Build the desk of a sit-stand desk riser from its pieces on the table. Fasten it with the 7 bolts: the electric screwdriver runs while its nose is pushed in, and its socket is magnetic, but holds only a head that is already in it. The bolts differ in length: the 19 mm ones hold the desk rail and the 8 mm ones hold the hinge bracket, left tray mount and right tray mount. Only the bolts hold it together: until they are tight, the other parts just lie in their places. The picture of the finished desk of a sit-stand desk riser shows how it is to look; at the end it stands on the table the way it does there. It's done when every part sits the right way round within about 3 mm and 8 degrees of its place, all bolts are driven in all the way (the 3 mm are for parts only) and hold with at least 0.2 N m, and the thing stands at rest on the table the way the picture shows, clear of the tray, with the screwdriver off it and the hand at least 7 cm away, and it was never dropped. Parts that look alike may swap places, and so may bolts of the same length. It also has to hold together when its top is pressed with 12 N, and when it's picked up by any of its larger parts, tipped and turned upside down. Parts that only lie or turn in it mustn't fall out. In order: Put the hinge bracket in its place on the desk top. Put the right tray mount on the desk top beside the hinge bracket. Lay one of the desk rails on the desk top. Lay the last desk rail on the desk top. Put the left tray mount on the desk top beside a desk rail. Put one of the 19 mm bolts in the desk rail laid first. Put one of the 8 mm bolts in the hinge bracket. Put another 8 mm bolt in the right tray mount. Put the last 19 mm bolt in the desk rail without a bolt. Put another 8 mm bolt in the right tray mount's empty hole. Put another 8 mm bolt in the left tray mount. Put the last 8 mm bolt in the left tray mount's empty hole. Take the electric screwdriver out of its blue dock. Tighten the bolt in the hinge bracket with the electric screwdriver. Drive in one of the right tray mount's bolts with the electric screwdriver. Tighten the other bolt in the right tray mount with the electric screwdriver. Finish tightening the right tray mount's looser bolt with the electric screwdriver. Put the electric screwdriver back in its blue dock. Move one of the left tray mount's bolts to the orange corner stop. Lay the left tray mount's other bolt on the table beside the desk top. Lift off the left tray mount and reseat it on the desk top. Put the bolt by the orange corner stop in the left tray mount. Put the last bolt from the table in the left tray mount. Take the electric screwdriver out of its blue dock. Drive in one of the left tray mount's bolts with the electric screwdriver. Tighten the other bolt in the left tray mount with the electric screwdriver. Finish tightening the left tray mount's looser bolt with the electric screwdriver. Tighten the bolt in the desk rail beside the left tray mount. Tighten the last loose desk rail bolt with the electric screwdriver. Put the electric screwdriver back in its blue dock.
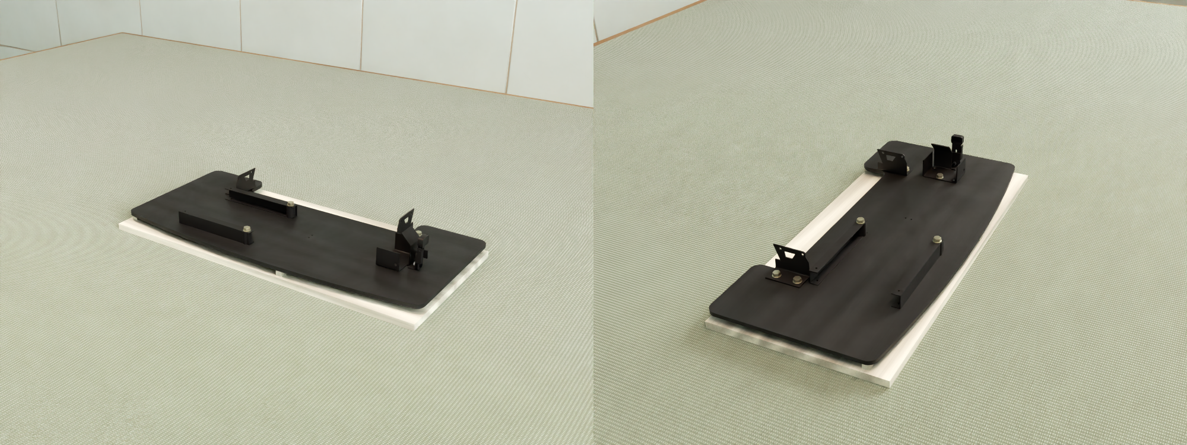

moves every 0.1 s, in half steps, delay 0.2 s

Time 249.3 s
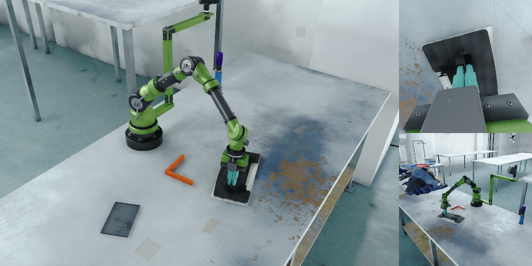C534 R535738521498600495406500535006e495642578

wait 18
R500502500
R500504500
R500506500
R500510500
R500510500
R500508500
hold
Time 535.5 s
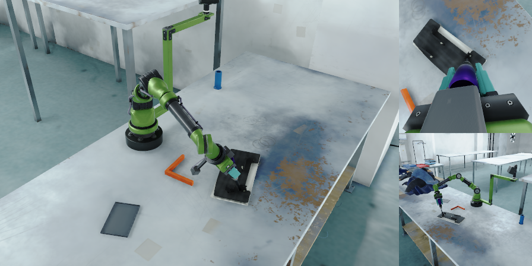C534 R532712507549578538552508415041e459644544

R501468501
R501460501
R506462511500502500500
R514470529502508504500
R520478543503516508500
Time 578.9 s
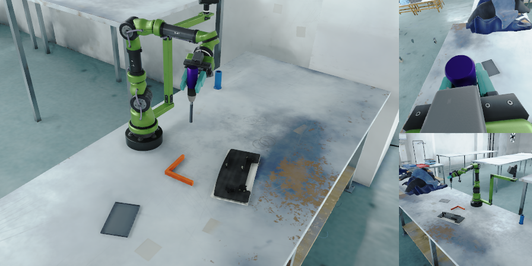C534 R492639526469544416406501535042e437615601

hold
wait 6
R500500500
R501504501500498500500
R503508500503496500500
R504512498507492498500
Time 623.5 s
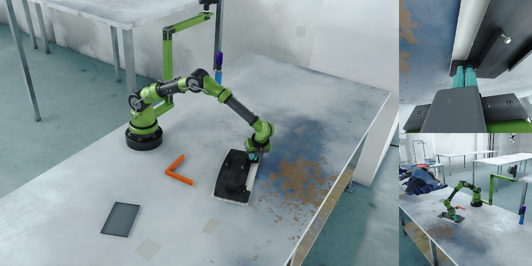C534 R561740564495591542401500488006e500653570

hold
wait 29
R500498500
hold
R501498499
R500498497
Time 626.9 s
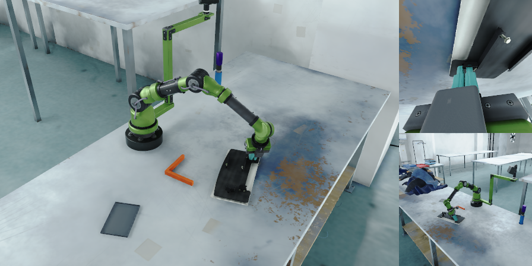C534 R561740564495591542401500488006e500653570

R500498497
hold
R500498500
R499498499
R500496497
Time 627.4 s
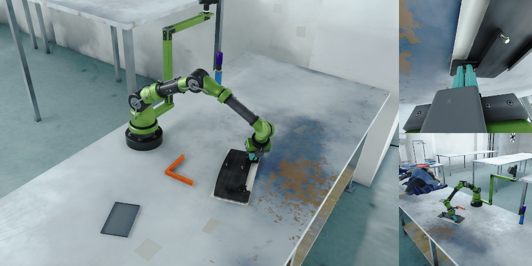C534 R561739564495591542401500488006e500653570

hold
R501498499
R500496500
R500494500
R500492500
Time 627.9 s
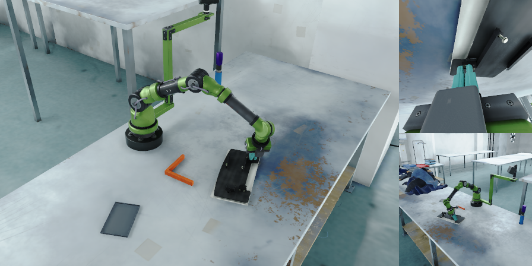C534 R561739563495591542401500488006e500653570

R500490500
R500488500
R500488500
R500492500
hold
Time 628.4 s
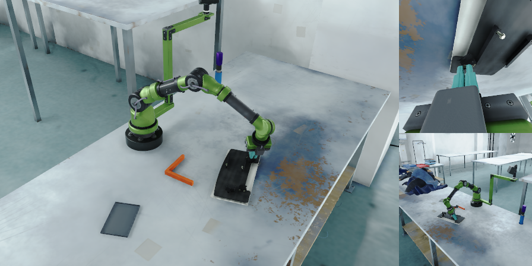C534 R561736563495591542401500488006e500652570

hold
hold
R500500500
hold
hold
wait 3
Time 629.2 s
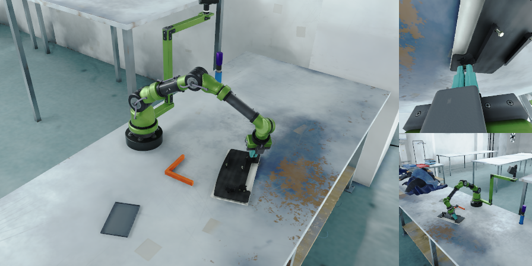C534 R561735563495591542401500488006e499652570

hold
hold
hold
hold
hold
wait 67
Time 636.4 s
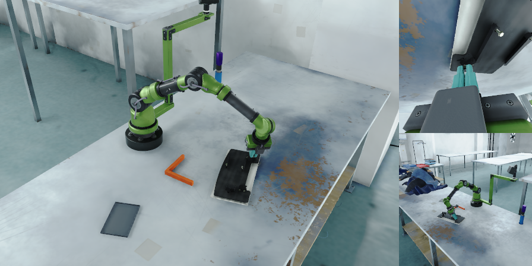C534 R561735563495591542401500488006e499652570

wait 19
R501500501
R506500503
R510500504
R512498505
R513498507
R514498505
R513498504
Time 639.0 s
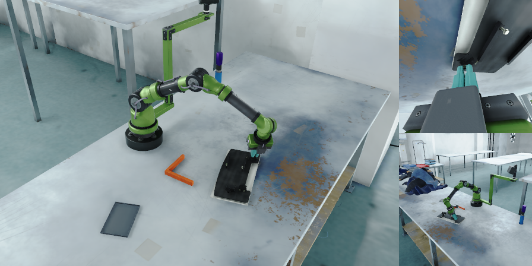C534 R563735564495591542401500488006e501653571

R511498502
R507500504
hold
R500500500
hold
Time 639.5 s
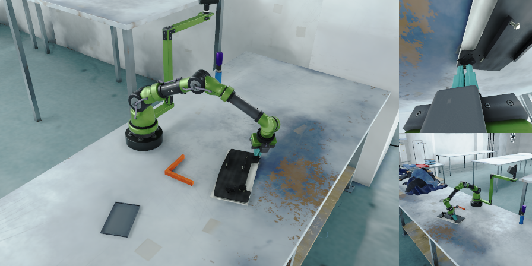C534 R566735565495591542401500488006e502655571

hold
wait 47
R500500500499500499500
R499500501496500499500
R500500503493500499500
R499500504489500498500
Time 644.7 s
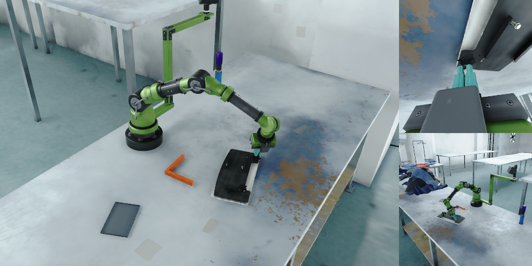C534 R566735565496591542401501488006e502655571

R497502506484500496500
R497500506479500494500
R496500507476500494500
R495502509476500494500
R495502509474500493500
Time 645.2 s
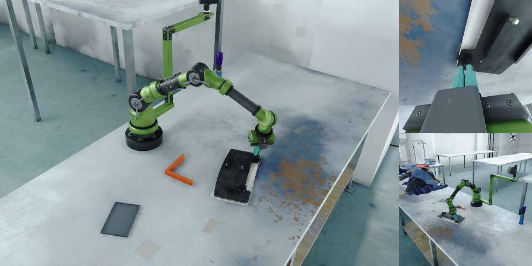C534 R565735567499596529401502488006e500648577

R496502507473500494500
R496502507473500494500
R496502507473500494500
R498502509473500494500
R498504509476500494500
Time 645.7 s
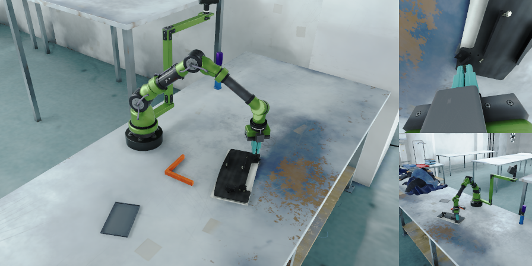C534 R564735569505600505401505487006e497640588

R496506507476500494500
R496506507473500494500
R495504509474500493500
R496504507476500494500
R497506506480500495500
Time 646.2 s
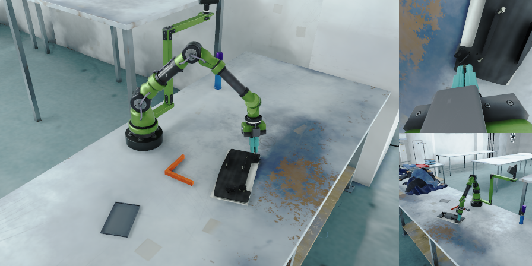C534 R563737571511597480401508485006e495636600

R497506506483500495500
R497504503487500496500
R499502501493500499500
R499502501494500500500
R501502501497500500500
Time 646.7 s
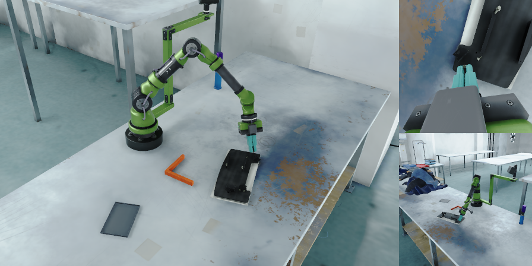C534 R562738573516592463402510484006e495636611

R500504500
R500504500
R500506500
hold
R500504500
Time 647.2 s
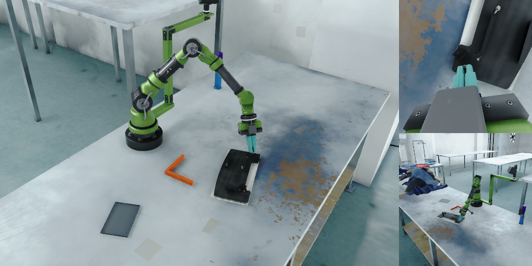C534 R562739573516591461402510483006e496637612

R500504500
R500506500
R500506500
R500504500
R500502500
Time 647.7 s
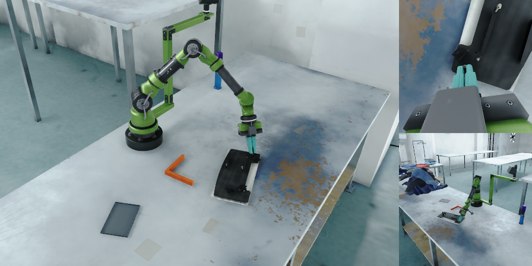C534 R562740573516591461402510484006e496638612

R500502500
R500502500
hold
hold
hold
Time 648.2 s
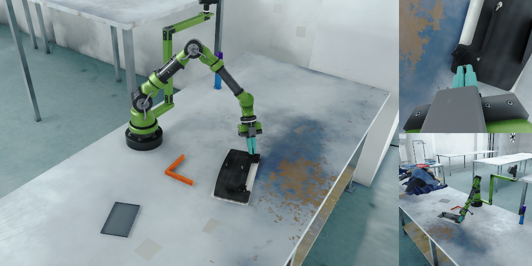C534 R562741573516591461402510483006e497638612

hold
Re503508527
hold
hold
hold
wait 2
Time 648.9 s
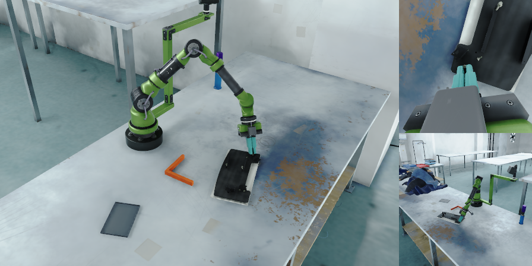C534 R562741573516591461402510483006e497639616

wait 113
R500498500
R499492501
R496480499
R490466496503502500500
R473464488511504497500
R450472478522506493500
R444480475531508490500
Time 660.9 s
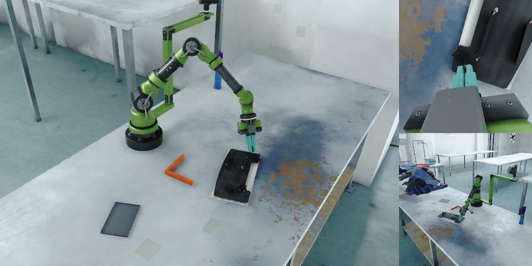C534 R561736572516591462402510484006e494636615

R450488478536510490500
R458494480538510491500
R461496483537510493500
R461498486535510494500
R461498486537510496500
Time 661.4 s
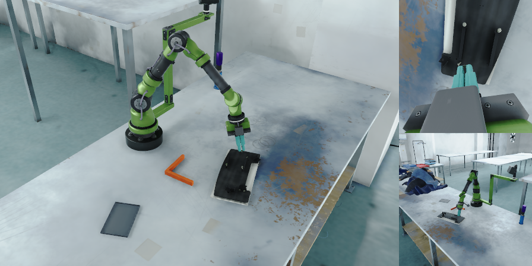C534 R548732567522597488402521497006e481626598

R455500483541510497500
R450502481545512498500
R442504477552514499500
R435506473559514500500
R431510472564512504500
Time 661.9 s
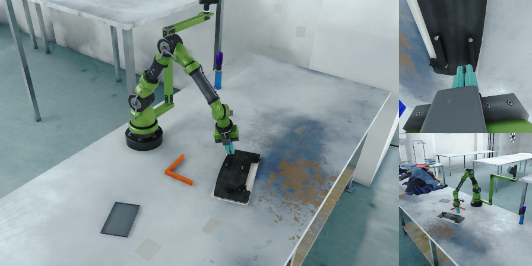C534 R536731562526594521404523516006e474624582

R429516470564512507500
R437526471553510508500
R448538479536504506500
R467538489519502503500
R486532495507500501500
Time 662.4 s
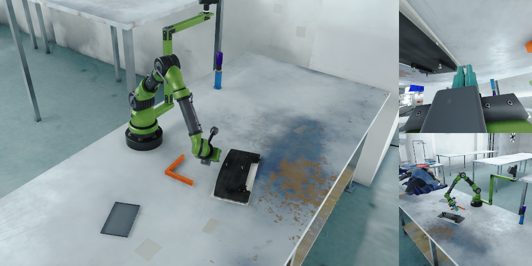C534 R517735554529570565407505536006e473636559

R496522499501500501500
R499512499
hold
R500502500
hold
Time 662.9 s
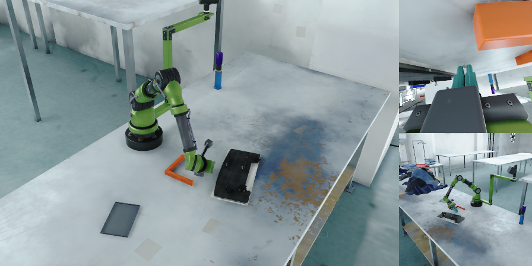C534 R513743553528564571407500537006e473643551

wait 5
R499502499
R499504499
hold
hold
hold
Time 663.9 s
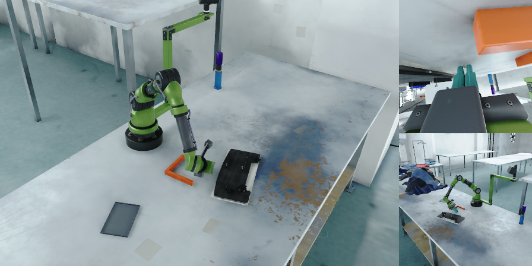C534 R513743552528564571407500537006e473643551

hold
hold
hold
R500500500500500500506
hold
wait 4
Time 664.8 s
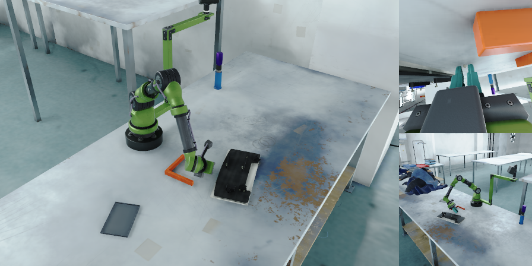C534 R513743552528564571407500537012e473643551

R500498500
R500492500
R500486500500500500514
R500486500
R500488500
R500492500
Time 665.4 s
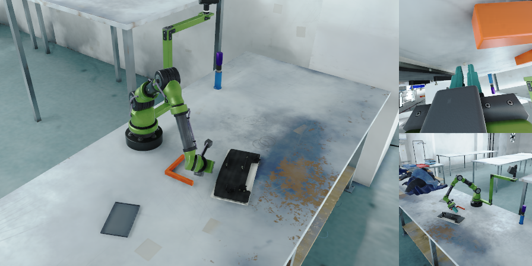C534 R513742552528565571407500537012e473642552

hold
hold
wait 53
R500500500500500500494
R501496501
R504490501
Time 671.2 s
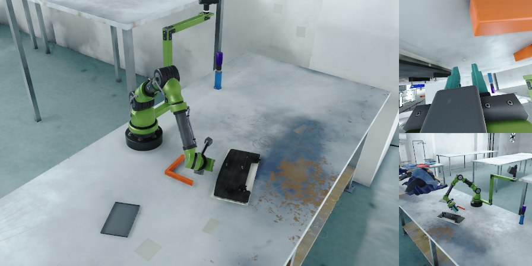C534 R513740552528564571407500537026e472641552

R512478505497498500504
R526466510490498502500
R546466518476496505500
R565474527462492506500
R575482531454488509500
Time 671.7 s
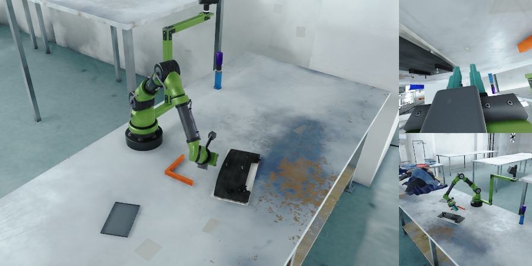C534 R517734554526569567407501536020e473638556

R578490531448486512500
R576496529448486512500
R573498527451486512500
R570504527452486513500
R571510530455486513500
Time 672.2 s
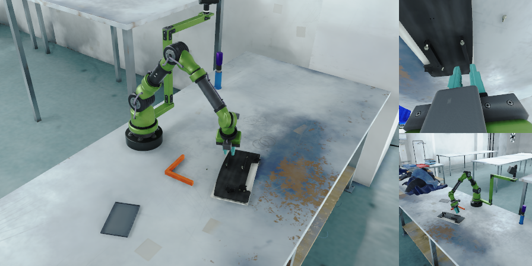C534 R538731562511594532403504522020e480629578

R566518528465490511500
R558528523478494507500
R536532514489496503500
R516528504
R504518498
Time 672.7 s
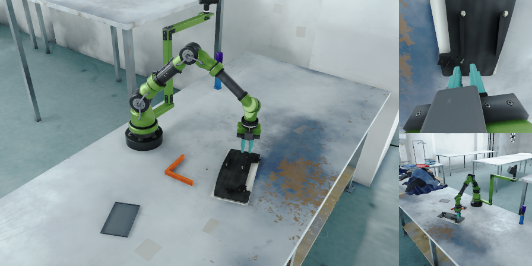C534 R555736569500600501401500511020e494635593

R500510500
hold
hold
R500500500
hold
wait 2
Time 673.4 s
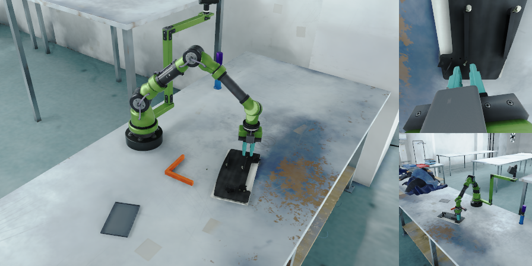C534 R556739569500600501401500511020e497638593

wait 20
R500500500500500500492
R500504500
R500508500
R500512500
R500512500
R500508500
R500506500500500500488
hold
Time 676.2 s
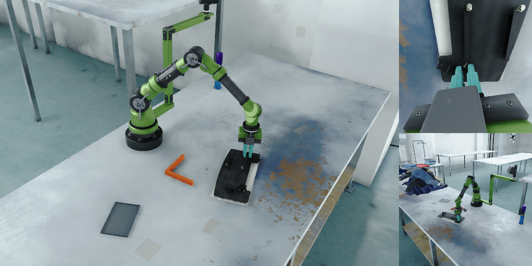C534 R556742569500600501401500511012e497639593

hold
hold
hold
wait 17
R500496500
R500490500
